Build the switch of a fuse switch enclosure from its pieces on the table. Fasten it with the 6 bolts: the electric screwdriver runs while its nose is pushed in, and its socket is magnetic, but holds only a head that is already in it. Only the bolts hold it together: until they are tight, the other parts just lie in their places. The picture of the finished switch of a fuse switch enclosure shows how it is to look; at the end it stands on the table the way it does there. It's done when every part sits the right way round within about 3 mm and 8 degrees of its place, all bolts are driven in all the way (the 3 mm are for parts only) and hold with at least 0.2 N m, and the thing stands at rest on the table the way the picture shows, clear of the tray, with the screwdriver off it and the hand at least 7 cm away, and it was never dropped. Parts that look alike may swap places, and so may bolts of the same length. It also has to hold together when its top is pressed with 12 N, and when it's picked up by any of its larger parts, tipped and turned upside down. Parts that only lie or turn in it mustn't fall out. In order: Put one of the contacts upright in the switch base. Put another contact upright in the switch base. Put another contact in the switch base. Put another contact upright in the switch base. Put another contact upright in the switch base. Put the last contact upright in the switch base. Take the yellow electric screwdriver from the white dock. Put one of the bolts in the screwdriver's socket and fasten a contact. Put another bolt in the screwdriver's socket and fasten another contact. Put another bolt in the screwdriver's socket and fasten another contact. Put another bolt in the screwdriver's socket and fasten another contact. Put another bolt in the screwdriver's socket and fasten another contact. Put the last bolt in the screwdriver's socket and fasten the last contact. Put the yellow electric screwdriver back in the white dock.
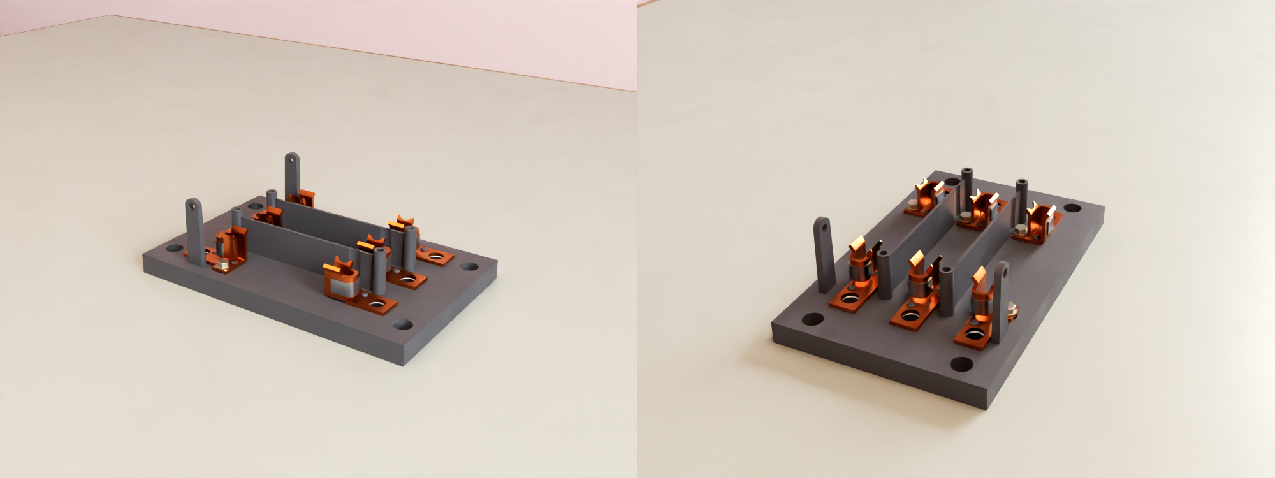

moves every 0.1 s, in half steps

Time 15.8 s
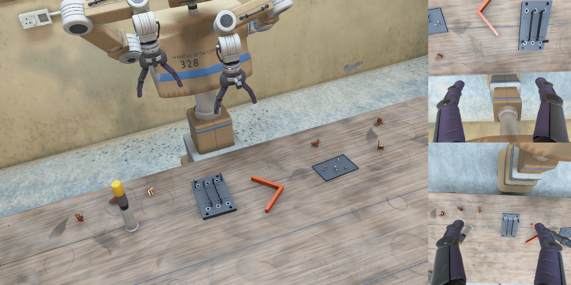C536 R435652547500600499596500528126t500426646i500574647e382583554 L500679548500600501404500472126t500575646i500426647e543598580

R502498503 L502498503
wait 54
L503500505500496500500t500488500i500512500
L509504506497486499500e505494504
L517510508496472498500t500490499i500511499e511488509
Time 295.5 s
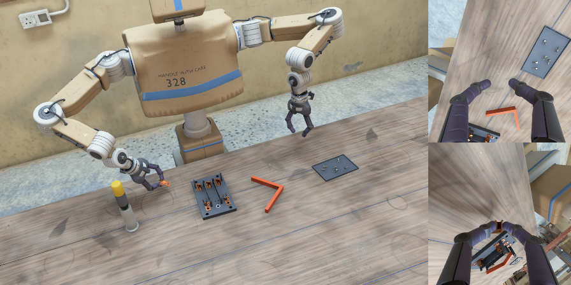C536 R422735517547582532531450581008t500487646i500512647e346652516 L559716548500600499572500430032t500524646i500476647e591626585

R510498508537572501500
R509498506540572499500
R510498508545572499500
R510498508547570498500
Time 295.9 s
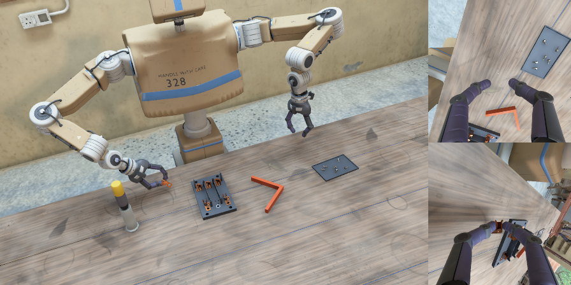C536 R424735518561574527563433539008t500487646i500512647e339655523 L559716548500600499572499430032t500524646i500476647e591626585

R512498507548566496500
R512500507550564495500
R510500508553562493500
R510498508555560492500
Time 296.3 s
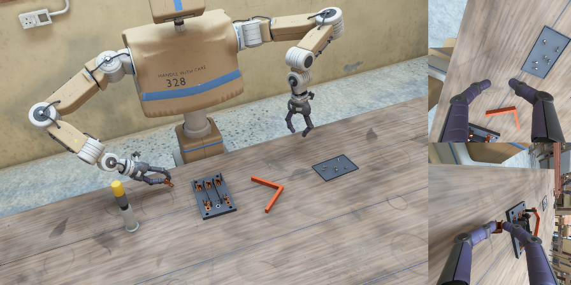C536 R427735519574564521567428482008t500488646i500512647e335658529 L559716548500600499572500430032t500524646i500476647e591626585

R510498508557556491500
R512500507554550490500
R512500507558548490500i500493497e496514512
R513498508562548487500
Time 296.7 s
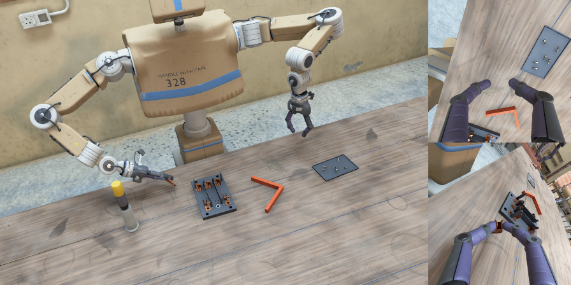C536 R430736520584552514547443433008t500488646i500512647e333661533 L559716548500600499572500430032t500524646i500476647e591626585

R512498507563548486500
R512500507566546484500
R512504507564540484500
R510510508555532485500
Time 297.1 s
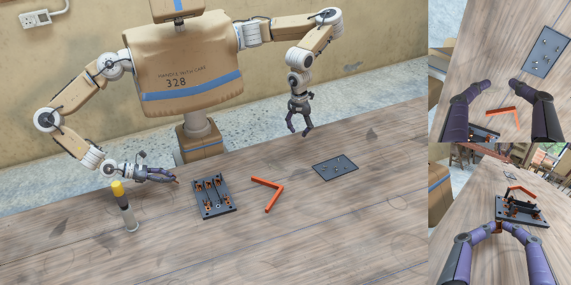C536 R432736521592538507516478404008t500487646i500512646e333666536 L559716548500600499572499430032t500524646i500476647e591626585

R507518507541524489500
R502526503524514493500
R499526503514508495500
R499518503
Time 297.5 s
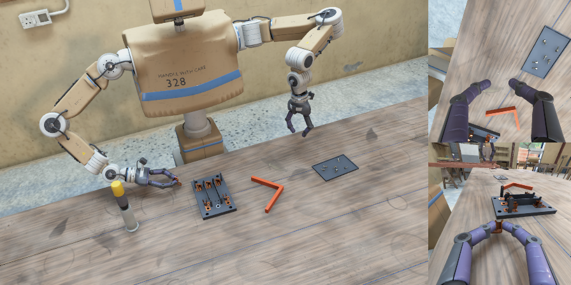C536 R433740522595531503504500400008t500487646i500512646e335672538 L559716548500600499572499430032t500524646i500476647e591626585

R501510502
R501502502i500494498
R501500502498500501500
Ri500493498
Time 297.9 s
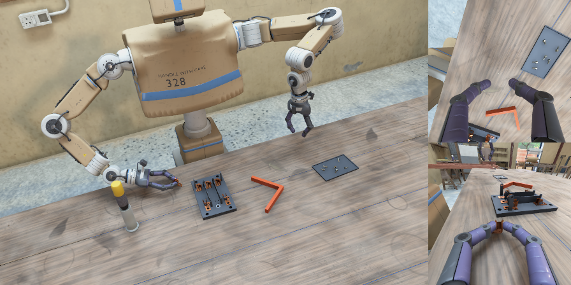C536 R433742522595531503503500400008t500488645i500512647e336673538 L559716548500600499572499430032t500524646i500476647e591626585

hold
hold
hold
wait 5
R499498503502500503500
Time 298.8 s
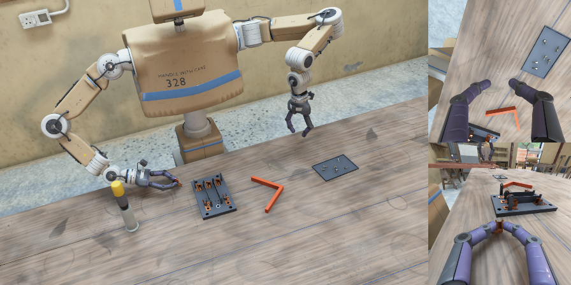C536 R433742522595531503503500400008t500488645i500512647e336673538 L559716548500600499572499430032t500524646i500476647e591626585

R499496503506502508500
R498498501506502513500
R494500502505502511500
R489506502503502508500
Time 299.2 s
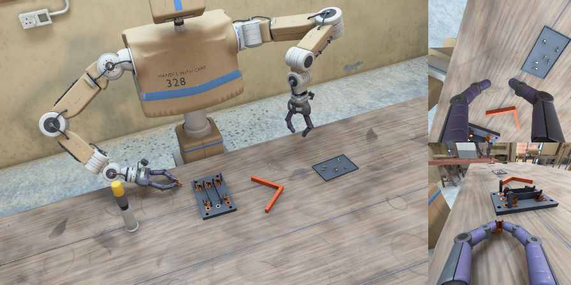C536 R433742522593537503502504400008t500488646i500512647e335671538 L559716548500600499572499430032t500524646i500476647e591626585

R487510502
R487512502501500502500
R489512502
R492512503
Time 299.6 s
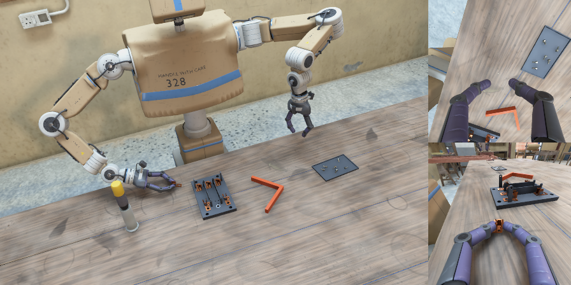C536 R430745522592539503501505400007t500488646i500512647e334672538 L559716548500600499572499430032t500524646i500476647e591626585

R494508502i500493497
hold
hold
Rt500504499
hold
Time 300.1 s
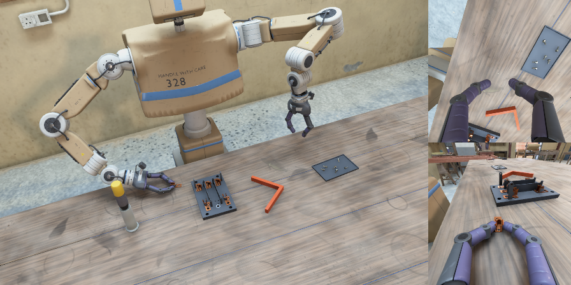C536 R429746522592539503501505400007t500488646i500512647e335672539 L559716548500600499572499430032t500524646i500476647e591626585

hold
Rt500502499i500496498
Rt500501500i500499500
Rt500498500i500502500
Rt500496500i500504500
Rt500492500i500508500
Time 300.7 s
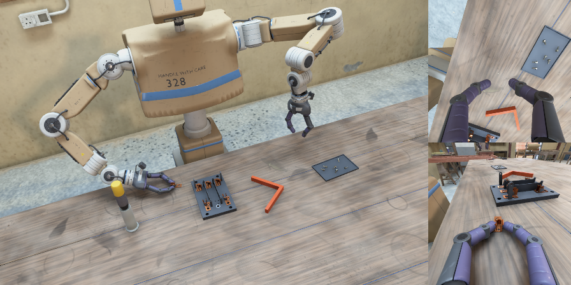C536 R429746522592539503501505400012t500485646i500514647e335672539 L559716548500600499572499430032t500524646i500476647e591626585

Rt500490500i500511500
Ri500508500
hold
hold
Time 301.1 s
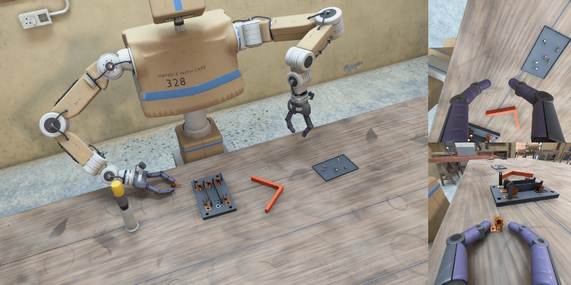C536 R429746522592539503501505400032t500476646i500524647e335672539 L559716548500600499572499430032t500524646i500476647e591626585

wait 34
R499492503
R498484501
R496474501
R494464502498498501500
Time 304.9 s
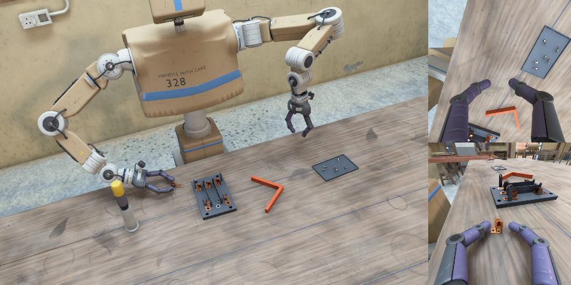C536 R429744522592539503501505400032t500476646i500524647e333670539 L559716548500600499572499430032t500524646i500476647e591626585

R494460502490494507500
R497460502480490513500
R501468502468482521500
R504476502460476530500
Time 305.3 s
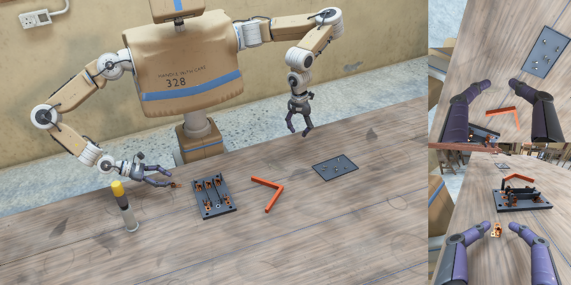C536 R428737522588547503508492401032t500476646i500524647e330663539 L559716548500600499572499430032t500524646i500476647e591626585

R506484501452468537500
R507488503449460542500e513480465
R508488504449454546500
R508488504454452546500
